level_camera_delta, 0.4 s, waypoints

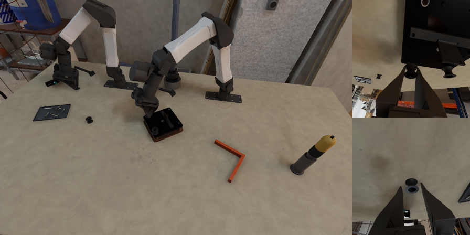R -565 598 810, -31 95 -5, 15 0 -99, 42. L -117 550 544, -42 87 -26, 46 -3 -89, 26. Camera 618, 1 73 69, 100 -1 0

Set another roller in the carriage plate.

R500500500500500500474 L499500501500500500490
